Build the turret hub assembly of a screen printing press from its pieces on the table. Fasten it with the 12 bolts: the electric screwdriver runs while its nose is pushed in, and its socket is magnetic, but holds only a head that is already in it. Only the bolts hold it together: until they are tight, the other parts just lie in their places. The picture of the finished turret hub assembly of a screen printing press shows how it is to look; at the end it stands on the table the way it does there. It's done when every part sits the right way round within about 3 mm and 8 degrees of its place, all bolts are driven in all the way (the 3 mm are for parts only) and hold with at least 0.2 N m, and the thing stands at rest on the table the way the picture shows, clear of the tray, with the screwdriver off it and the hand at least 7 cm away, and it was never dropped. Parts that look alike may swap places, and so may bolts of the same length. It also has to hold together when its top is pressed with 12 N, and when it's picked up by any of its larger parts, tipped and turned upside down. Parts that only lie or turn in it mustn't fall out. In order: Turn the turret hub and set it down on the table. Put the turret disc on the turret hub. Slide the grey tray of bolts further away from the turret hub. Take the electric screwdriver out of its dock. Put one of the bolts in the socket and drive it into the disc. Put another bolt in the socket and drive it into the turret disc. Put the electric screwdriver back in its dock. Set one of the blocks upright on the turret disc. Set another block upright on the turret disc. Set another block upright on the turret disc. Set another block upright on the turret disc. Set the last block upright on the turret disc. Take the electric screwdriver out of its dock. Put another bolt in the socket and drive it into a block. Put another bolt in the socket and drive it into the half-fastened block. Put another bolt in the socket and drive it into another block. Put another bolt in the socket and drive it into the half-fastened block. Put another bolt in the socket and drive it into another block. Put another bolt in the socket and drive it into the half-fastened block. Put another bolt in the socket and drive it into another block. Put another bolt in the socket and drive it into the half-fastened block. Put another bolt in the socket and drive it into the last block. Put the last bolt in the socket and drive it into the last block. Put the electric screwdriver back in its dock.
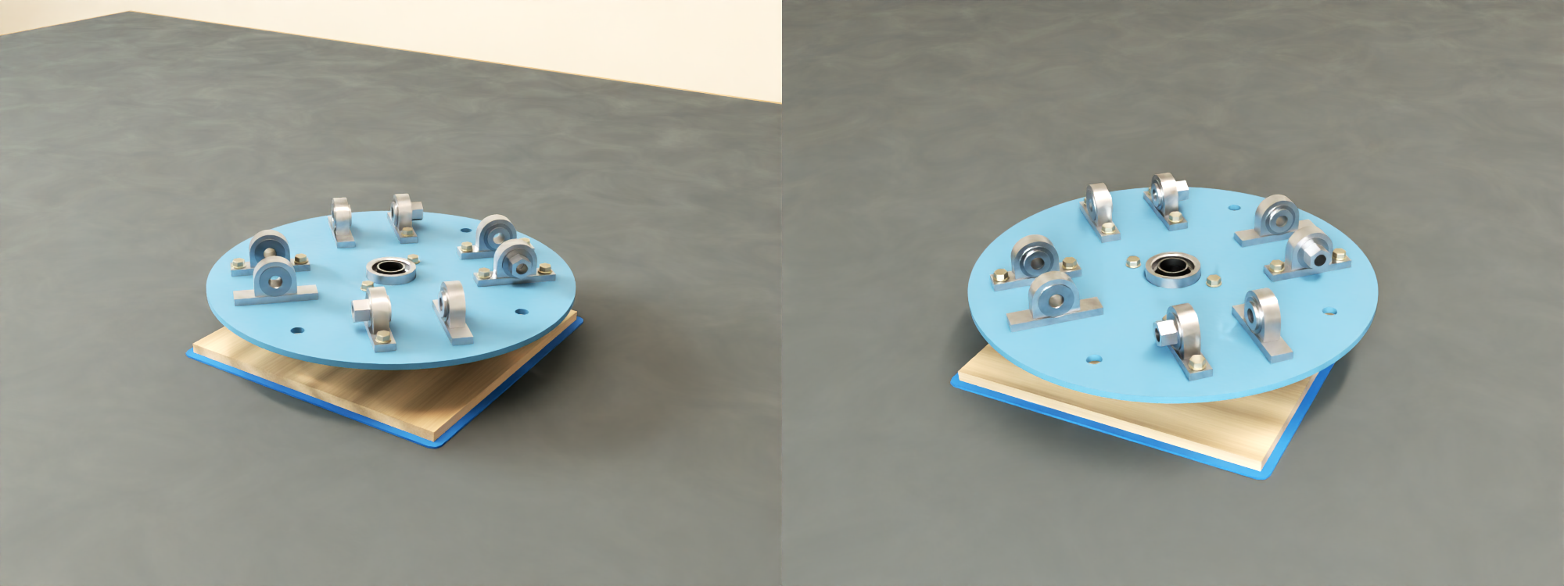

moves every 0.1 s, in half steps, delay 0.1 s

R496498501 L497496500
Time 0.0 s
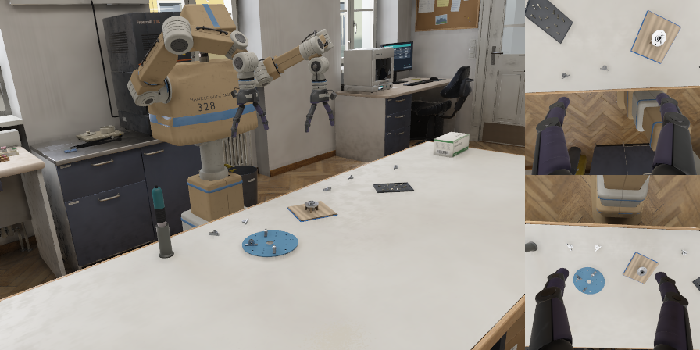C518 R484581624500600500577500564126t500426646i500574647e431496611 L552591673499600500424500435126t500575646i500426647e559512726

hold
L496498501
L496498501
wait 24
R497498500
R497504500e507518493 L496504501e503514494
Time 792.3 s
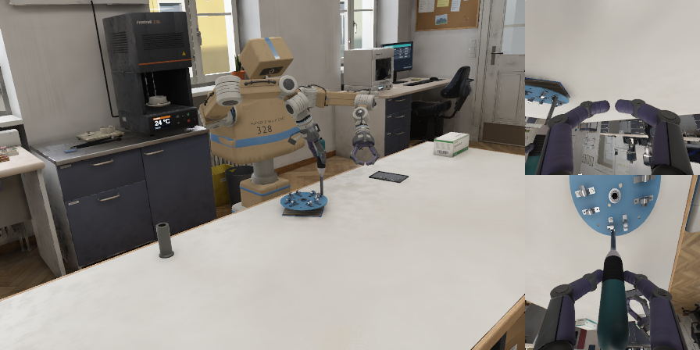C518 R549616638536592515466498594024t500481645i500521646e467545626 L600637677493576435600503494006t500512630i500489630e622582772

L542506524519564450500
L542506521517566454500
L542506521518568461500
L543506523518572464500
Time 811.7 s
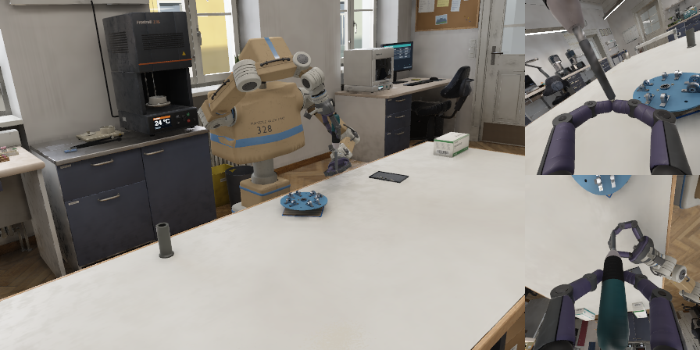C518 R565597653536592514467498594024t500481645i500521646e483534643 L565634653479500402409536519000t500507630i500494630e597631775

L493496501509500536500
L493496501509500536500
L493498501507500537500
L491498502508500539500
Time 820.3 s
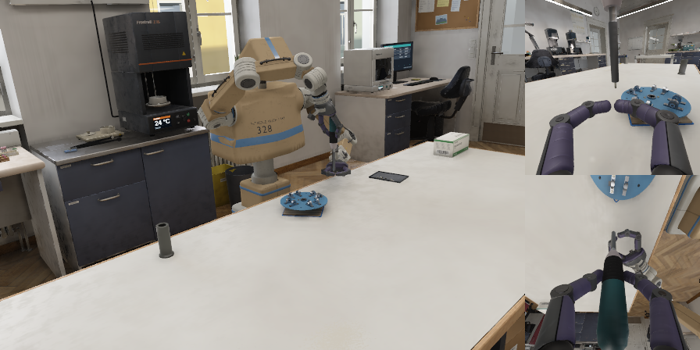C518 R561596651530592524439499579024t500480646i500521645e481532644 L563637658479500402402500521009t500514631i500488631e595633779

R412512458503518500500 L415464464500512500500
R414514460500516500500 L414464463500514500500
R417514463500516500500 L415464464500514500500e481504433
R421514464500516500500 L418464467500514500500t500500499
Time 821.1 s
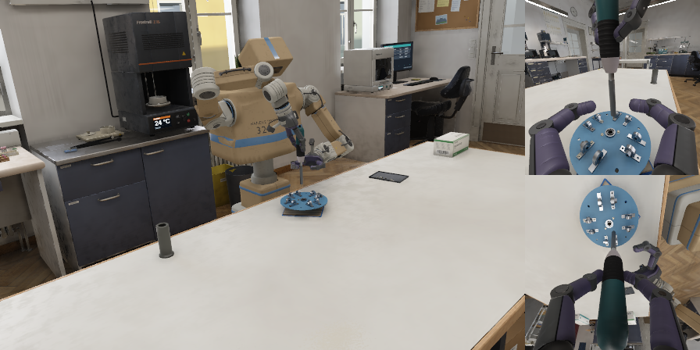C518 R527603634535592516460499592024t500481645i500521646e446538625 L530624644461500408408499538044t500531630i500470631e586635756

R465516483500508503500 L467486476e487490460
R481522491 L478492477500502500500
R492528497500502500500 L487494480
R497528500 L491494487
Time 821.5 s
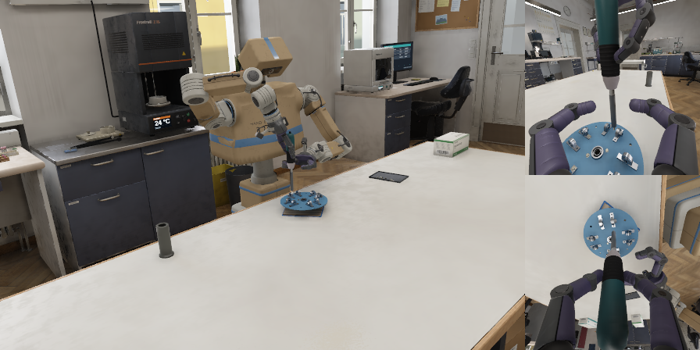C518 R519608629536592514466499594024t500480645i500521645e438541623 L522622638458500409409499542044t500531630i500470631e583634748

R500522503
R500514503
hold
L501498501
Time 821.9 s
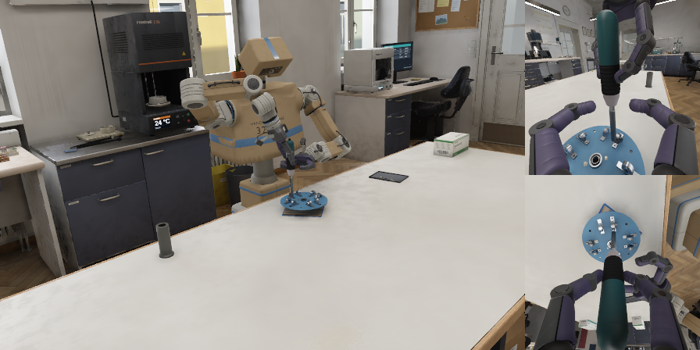C518 R519613629537592514466499594024t500480645i500521645e438545621 L521621636458500409409499542044t500531630i500470631e581634746

hold
R500496503
hold
hold
hold
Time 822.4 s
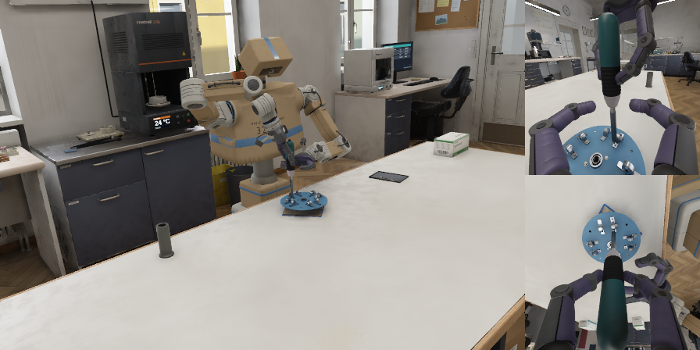C518 R519614628537592514466499594024t500480645i500521645e438545621 L521622636458500409409499542044t500531630i500470631e581633746

hold
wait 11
R500498506
R500500508499500501500
hold
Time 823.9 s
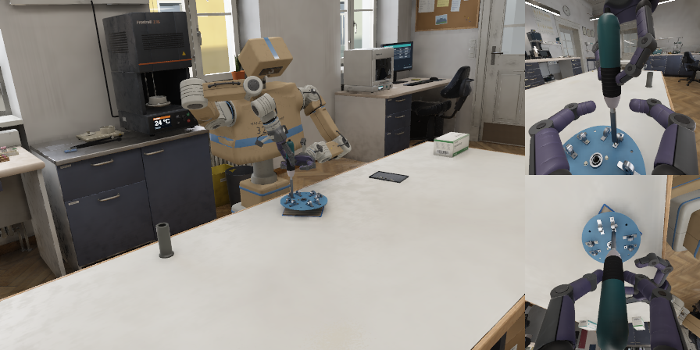C518 R519614629536592514466499594024t500480645i500521645e438545621 L521622636458500409409499542044t500531630i500470631e581633746

hold
hold
hold
hold
hold
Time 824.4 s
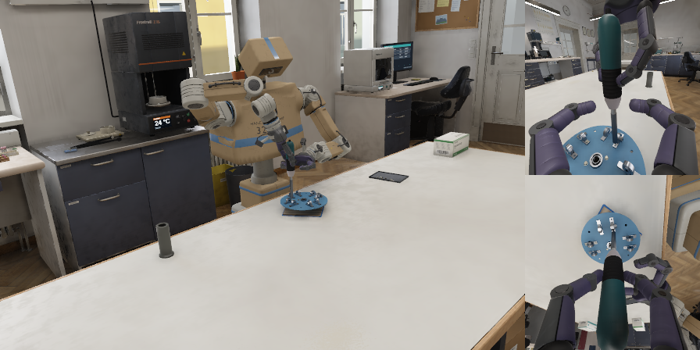C518 R519614629536592514466499594024t500481645i500521645e438545621 L521622636458500409409499542044t500531630i500470631e581633746

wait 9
R500496503e504494502
R500502503
R501504504
hold
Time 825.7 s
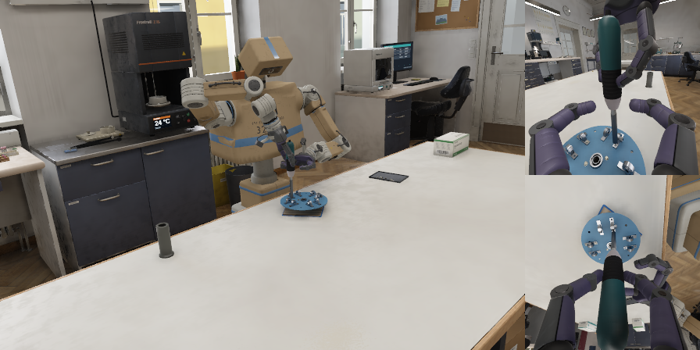C518 R519615629536592514466499594024t500481645i500521646e438544621 L521621636458500409409499542044t500531630i500470631e581633746

hold
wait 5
R500496503 L497496497
L491494487
L487492477
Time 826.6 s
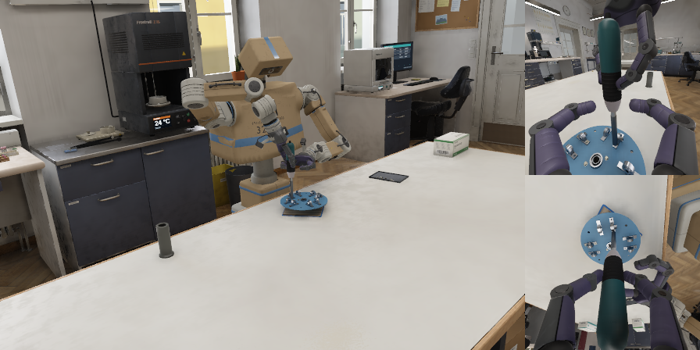C518 R519616629536592514466499594024t500481645i500521646e438544621 L521621635458500409409499542044t500531630i500470631e581633745

L485494475
L487496480
L489494485
L495494491
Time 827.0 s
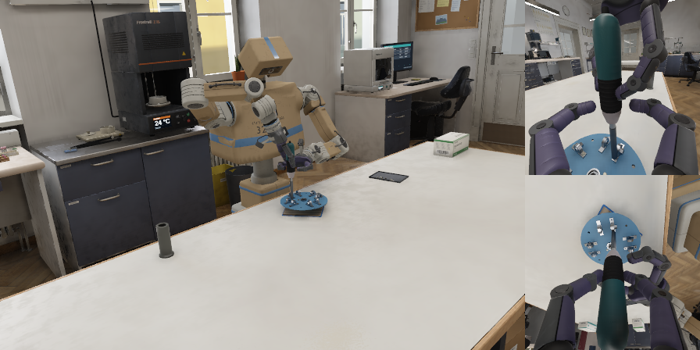C518 R519616629536592514466499594024t500481645i500521645e438544621 L518621630458500409409499542044t500531630i500470631e577632740

hold
hold
Lt500494500i500505500
Lt500493500
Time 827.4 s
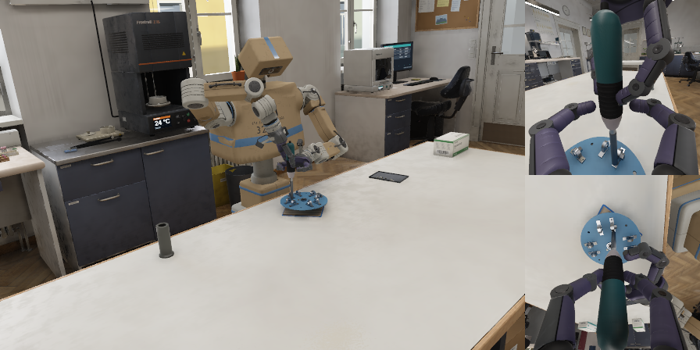C518 R519616629536592514466499594024t500481645i500521646e438544621 L517621628458500409409499542044t500530630i500470631e576632739

Li500505500
Lt500497500i500505500
Li500505500
Lt500498500i500505500
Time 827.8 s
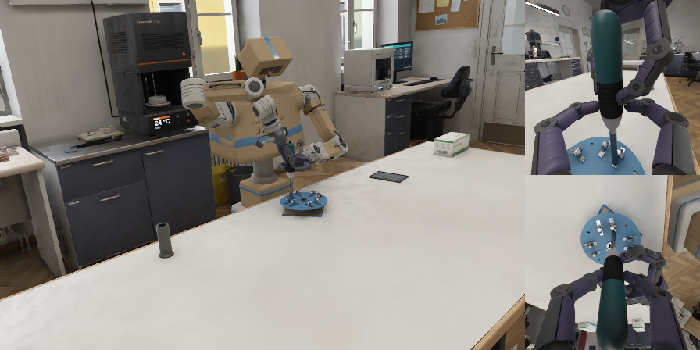C518 R519616629536592514466499594024t500481645i500521645e438544621 L517621628458500409409499542031t500524630i500476631e576632739

Lt500501499i500503499
R500496503 Lt500496497i500511495
Lt500489493i500520488
Lt500485492i500526484
Li500524485
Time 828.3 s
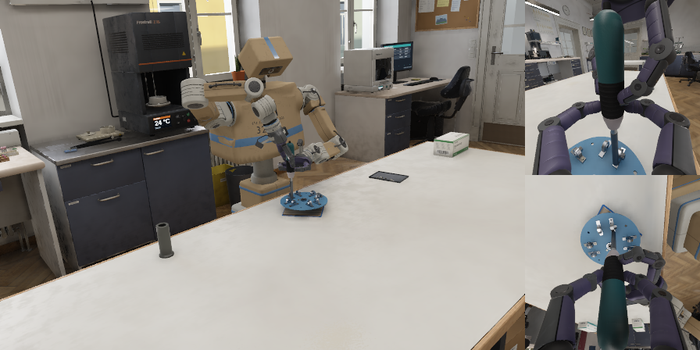C518 R519616629536592514466499594024t500481645i500521646e438545621 L517621628458500409409499542026t500522629i500479630e576631739

Lt500484493i500526485
hold
hold
Lt500485492i500527484
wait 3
L498498504
R500498503 L498500504
R500502503 L498502504
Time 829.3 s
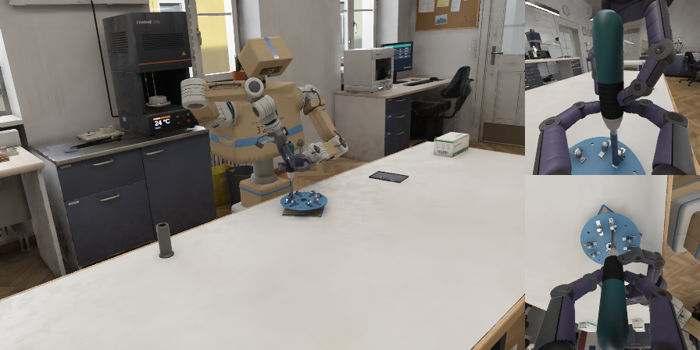C518 R519616629536592514466499594024t500481645i500521646e438545621 L517621628458500409409499542024t500520629i500479630e576631739

R500502503 L498504504
R500502503 L498504504
hold
hold
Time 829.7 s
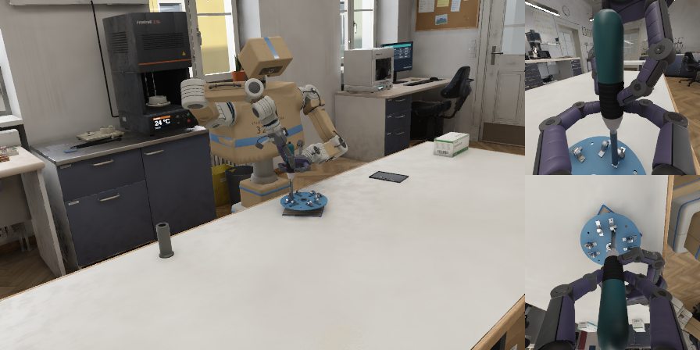C518 R519617629536592514466499594024t500481645i500521645e438545621 L517621628458500409409499542024t500520629i500479630e576632739

hold
hold
Re506518492 Le480516508
R500502503 L498502504
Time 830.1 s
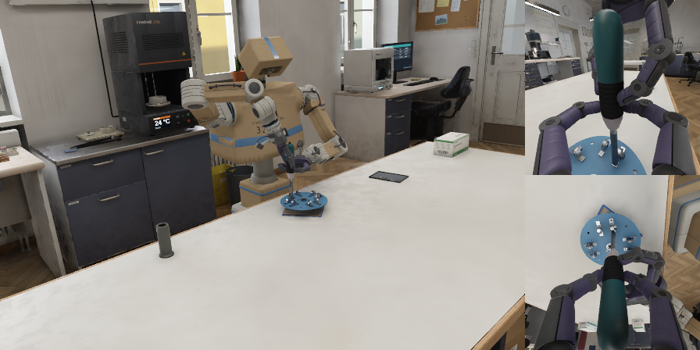C518 R519617629536592514466499594024t500481645i500521645e438545621 L517621628458500409409499542024t500520629i500479630e576632739

L498504504
hold
R501500501
L498504504
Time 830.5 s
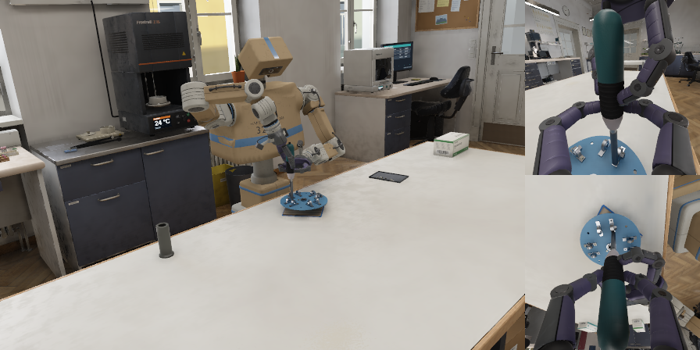C518 R519617629536592514466499594024t500481645i500521645e438547620 L517622628458500409409499542024t500520629i500479630e574634740

L498504504
R500500503 L498504504
R500500503
R500502503 L498504504
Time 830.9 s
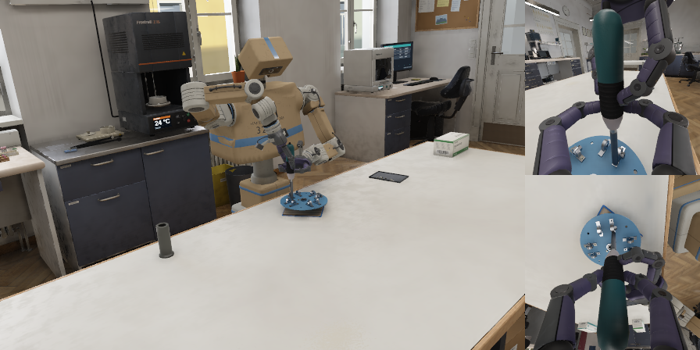C518 R519617629536592514466499594024t500481645i500521645e439547620 L517622628458500409409499542024t500520629i500479630e573634740

hold
L498504504
hold
L500504506
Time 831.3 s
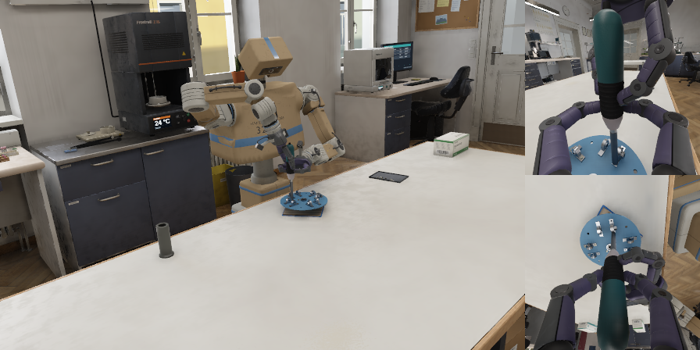C518 R519617629536592514466499594024t500481645i500521645e438548620 L517622628458500409409499542024t500520629i500479630e573634740

R501502501
L500504503
L498504504
R500500503
